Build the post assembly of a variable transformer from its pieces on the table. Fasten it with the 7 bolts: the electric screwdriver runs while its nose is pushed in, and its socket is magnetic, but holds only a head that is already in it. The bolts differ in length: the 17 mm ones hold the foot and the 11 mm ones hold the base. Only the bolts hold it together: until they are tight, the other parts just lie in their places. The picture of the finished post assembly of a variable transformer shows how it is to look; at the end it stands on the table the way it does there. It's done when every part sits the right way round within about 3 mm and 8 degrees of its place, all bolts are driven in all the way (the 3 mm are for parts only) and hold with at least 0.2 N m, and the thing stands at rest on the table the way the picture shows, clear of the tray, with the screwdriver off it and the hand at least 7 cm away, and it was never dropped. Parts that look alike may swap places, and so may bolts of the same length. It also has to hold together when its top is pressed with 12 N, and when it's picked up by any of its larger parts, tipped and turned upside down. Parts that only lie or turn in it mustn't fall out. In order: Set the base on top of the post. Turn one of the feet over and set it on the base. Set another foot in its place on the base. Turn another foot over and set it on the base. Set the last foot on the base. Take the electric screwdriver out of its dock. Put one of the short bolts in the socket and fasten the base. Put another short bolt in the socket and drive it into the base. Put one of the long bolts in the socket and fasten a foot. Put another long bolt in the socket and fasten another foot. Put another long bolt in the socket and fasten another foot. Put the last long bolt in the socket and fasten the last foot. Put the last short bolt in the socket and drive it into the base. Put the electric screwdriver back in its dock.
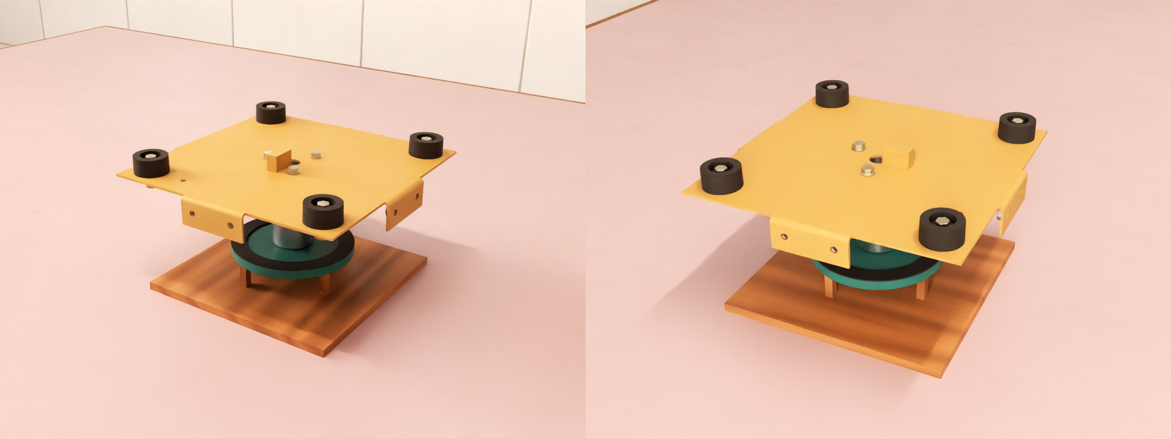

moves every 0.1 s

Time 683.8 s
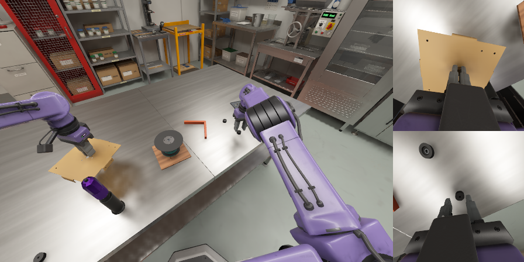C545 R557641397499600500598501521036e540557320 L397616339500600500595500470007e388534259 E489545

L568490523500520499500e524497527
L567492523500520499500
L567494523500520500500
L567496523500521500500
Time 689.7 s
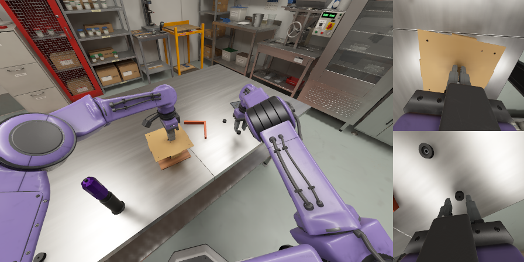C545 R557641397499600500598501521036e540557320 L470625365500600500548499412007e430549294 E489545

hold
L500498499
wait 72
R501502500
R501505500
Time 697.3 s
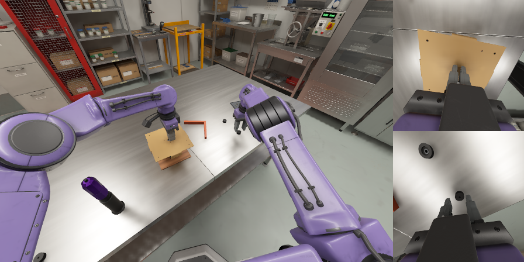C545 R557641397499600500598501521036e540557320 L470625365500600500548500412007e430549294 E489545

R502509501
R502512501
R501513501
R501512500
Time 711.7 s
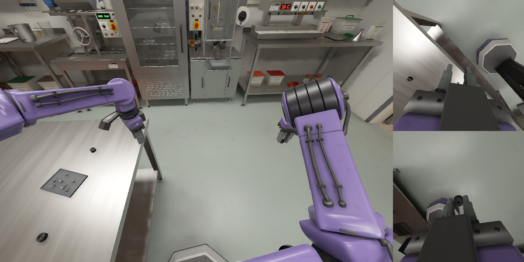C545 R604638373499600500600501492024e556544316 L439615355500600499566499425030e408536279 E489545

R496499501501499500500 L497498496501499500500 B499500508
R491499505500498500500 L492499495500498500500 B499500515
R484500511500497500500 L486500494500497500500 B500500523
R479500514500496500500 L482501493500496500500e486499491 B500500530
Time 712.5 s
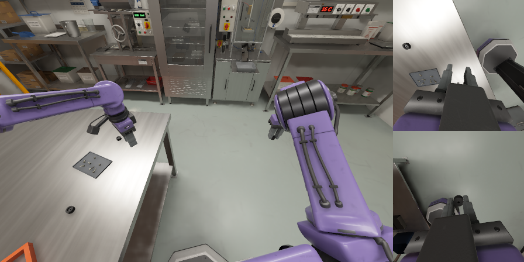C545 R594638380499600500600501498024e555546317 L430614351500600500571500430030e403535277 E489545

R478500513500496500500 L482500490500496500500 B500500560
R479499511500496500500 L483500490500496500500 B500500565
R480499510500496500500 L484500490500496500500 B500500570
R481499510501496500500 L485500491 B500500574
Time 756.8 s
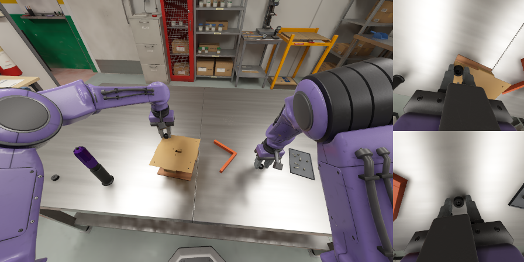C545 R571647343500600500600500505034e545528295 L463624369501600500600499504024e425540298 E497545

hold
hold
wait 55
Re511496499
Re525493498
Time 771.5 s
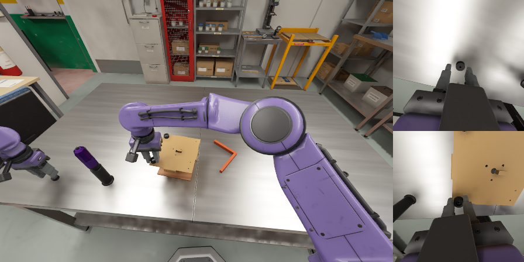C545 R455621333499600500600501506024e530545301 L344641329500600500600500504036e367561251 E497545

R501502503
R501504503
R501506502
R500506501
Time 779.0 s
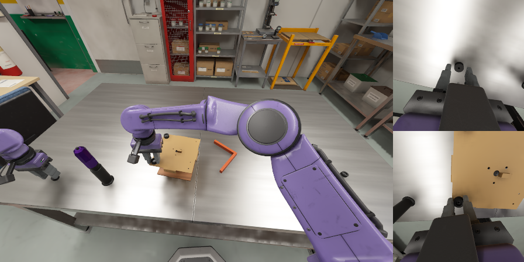C545 R455624334499600500600501506024e529547301 L345643329500600500600500504036e367562251 E497545

L501510500
L500508500
L500506500
hold
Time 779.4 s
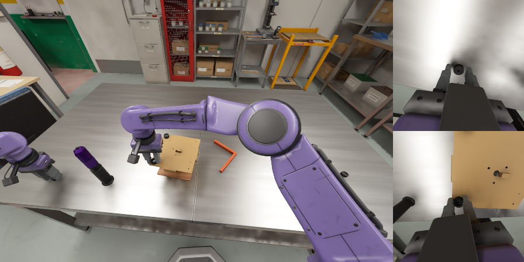C545 R455624334499600500600501506024e529547301 L345646329500600500600500504036e367562252 E497545

hold
L500500500500500500464
hold
hold
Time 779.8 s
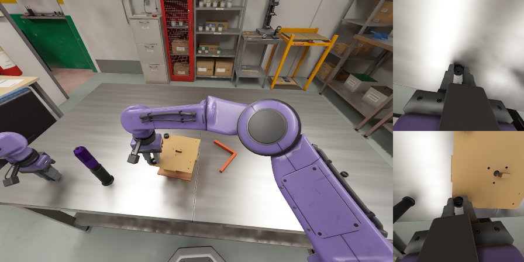C545 R455624334499600500600501506024e529547301 L345647329500600500600500504024e367562252 E497545

hold
hold
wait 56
R500500500500500500515
R500500500500500500512
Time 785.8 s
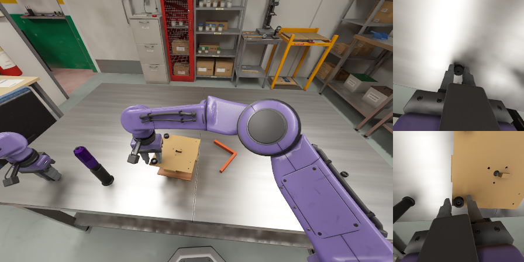C545 R455624334499600500600501506036e529547301 L345647329501600500600499504023e367562252 E497545

hold
R500496500 L500496500
R500489500 L500490500
R504481499500500504500 L502479495
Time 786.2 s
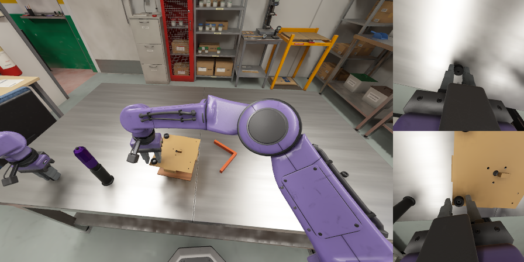C545 R455622334499600500600501506036e529546301 L345645329501600500600499504023e367562252 E497545

R510473497500500510500 L506467489500500499500e495501476
R521471495499500519500 L515460484500501497500e503475478
R531471493498500528500 L523455481500501495500e521437491
R540474492498500536500 L529453478499500493500e540409505
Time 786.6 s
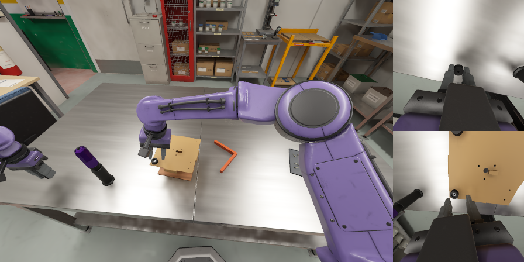C545 R461614333480598499598520505036e544539303 L350634325504600501600496502023e368556247 E497545

R548475489497499545500 L535451478500498491500e554404511
R554474485497499552500 L542450478500498488500e562414513
R557474481497499557500 L550452480501498485500e565428513
R559474480497500559500 L557456482501499483500e565441513
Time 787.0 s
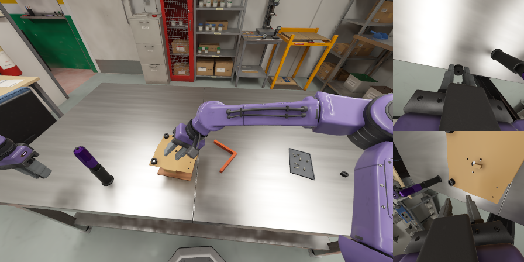C545 R477606329433574495573568505036e585545303 L363619318516599501599484503023e384528249 E497545

R560475482497501559500 L563459485501499481500e563452512
R559477484497501557500e592601436 L566462487501499480500e560462511
R553481488498502551500 L568464488501500479500e557470509
R542484492499502543500 L569467489501500478500e553476508
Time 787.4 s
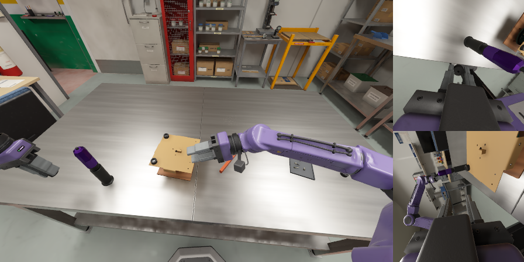C545 R493598323403524494524597502036e616576287 L382607314535594502594465504023e402514252 E497545

R527489495499502532500 L570469489501500477500e551481507
R515493497499501522500 L571470490501500477500e550484507
L573472492501500476500e548488506
R502499499 L575473493501500476500e546491506
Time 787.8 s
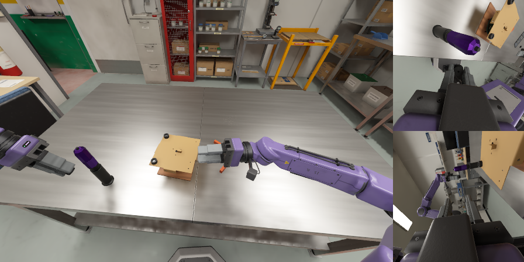C545 R499596322400501495501600501036e622587278 L404598311556583503583444504023e419509254 E497545

L577476495501500476500e543494505
L577477497501500476500e541496505
L577480498501500475500e537499505
L576482499501501475500e533500505
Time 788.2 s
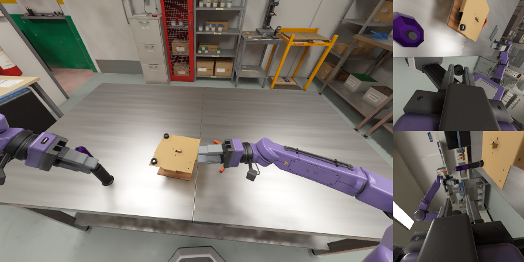C545 R499596322400500495500600500036e622587278 L428591310574567504567426503023e432507255 E497545

L576484499501500475500e530502504
L576485500501500475500e528502504
L576487501501500475500e522502504
L575489503501500475500e513502505
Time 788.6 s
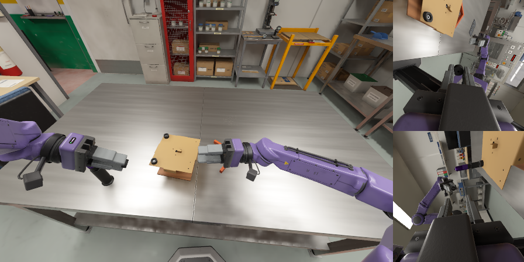C545 R499596322400500495500600501036e622587278 L451586310589546504546411501023e441507256 E497545

L575492506501500475500e503503508
L574496508501500475500
L573501511501500475500e491507523
L570507513501499476500
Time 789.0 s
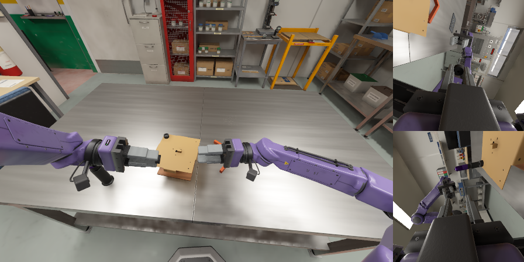C545 R499596322400500495500600501036e622587278 L474585313598522504522402500023e441508259 E497545

L564515517501499479500
L556521521501499482500e494525553
L542525522500499486500
L529526522500499491500
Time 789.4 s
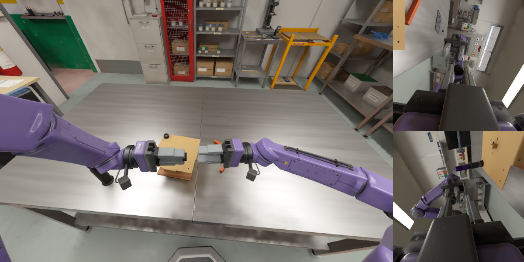C545 R499596322400500495500600500036e622587278 L490591318600503504503400499023e439515274 E497545

L517523518500499495500
L510518513
L505511508
hold
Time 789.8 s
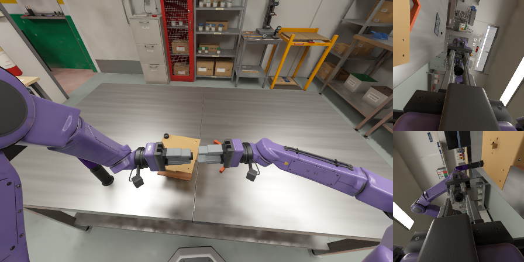C545 R499596322400500495500600500036e622587278 L493596323600500505500400499023e439521282 E497545

hold
hold
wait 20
R499500500
R496500500
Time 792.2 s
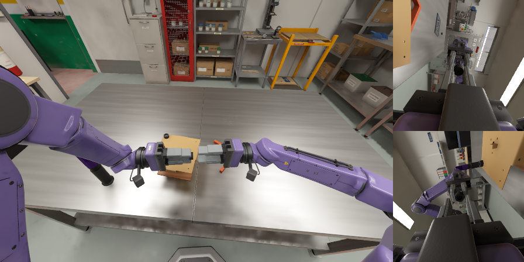C545 R499596322400500495500600500036e622587278 L493597323600500505500400499023e439521283 E497545

R492501499
R489501499
R488501499
R488501499
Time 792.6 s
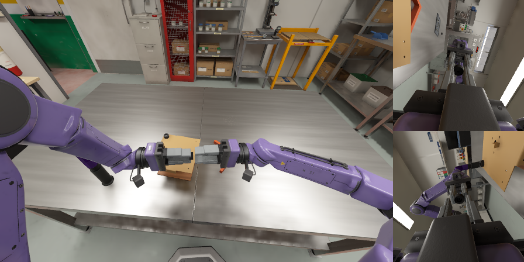C545 R496596322400500494500600500036e621588280 L493597323600500505500400499023e439521283 E497545

R490501499
R493501500500501500500
hold
hold
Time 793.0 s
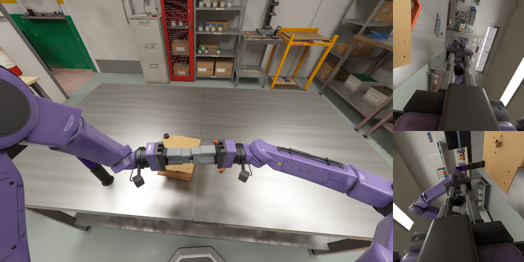C545 R493597322400500495500600501036e619589281 L493597323600500505500400499023e439521283 E497545

R500500499500500500464
hold
hold
R500499500
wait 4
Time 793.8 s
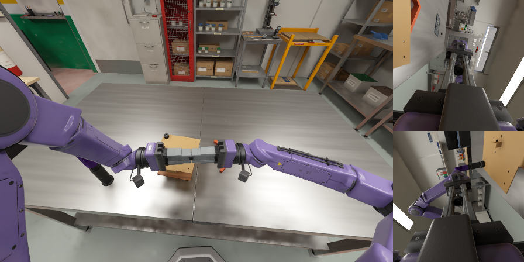C545 R493597322400500495500600501024e619588281 L493597323600500505500400499023e439521283 E497545

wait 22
L500501500500500500514
L500501500500500500513
R501500500 L499500500
R506500500 L495499500e500500500
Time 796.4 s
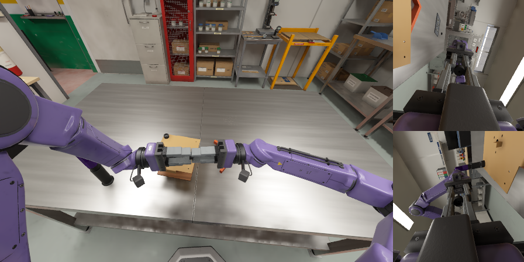C545 R494597322400500495500600501024e619588281 L493597323600500505500400499036e439521283 E497545

R512501502500500499500 L490497499
R517503508501500492500 L485491499500500501500
R518507516501500482500 L480484499500500503500
R514512527502499468500 L469475500500500509500e500478468
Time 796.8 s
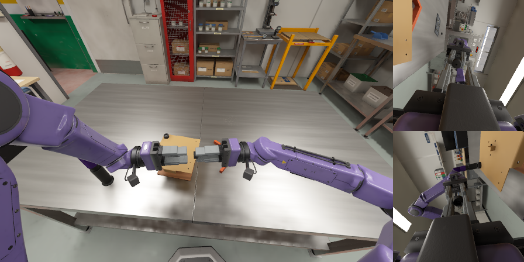C545 R498598324400506495506600501024e621585280 L489595323600501505501400499036e437520281 E497545

R509517537502499456500 L457470501500500516500
R503521546503500446500 L446470501500500524500e515473450
R500523552503502440500 L438474501499500529524
R498524556504503437500 L432478502499500534500e525484460
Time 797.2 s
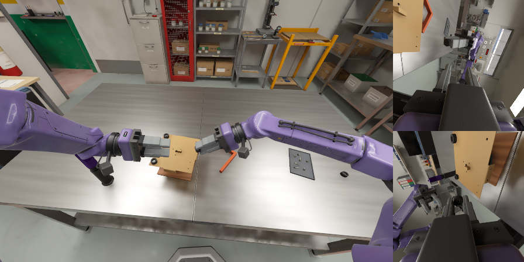C545 R498603335415552493552586504024e613568291 L475586323598521505521402499048e440512268 E497545

R498523557505503437500 L427482503499501537500
R498523555506502439500 L425485504499501539500e531497480
R498523550505502443500 L423488504499501541500
R497524542505501451500 L421492503499501543500
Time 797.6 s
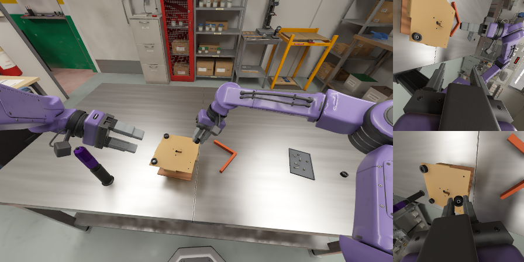C545 R498612352463593497593537506024e584547304 L453582324582557504557418500060e448509260 E497545

R497524532504501461500 L419494502499501544500e522505501
R497521520503500474500 L418498502499502545500e514504501
R497517510501500485500 L418500502499502546500e507502501
R498512503500499493500 L419504504499502545500e504503503
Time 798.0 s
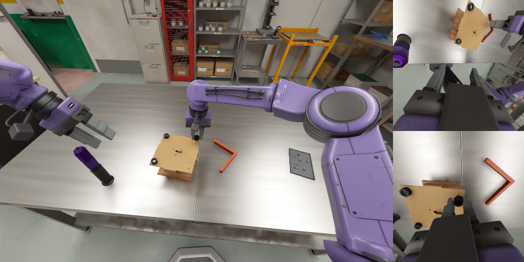C545 R497618361497600500600503505024e562545308 L429581325548588502588452500060e453510260 E497545

L423506505499502543500e505504507
L434512505499502536500e505505509
R499501500 L448515503499502529500e504504508
L466517502499501519500e501502505
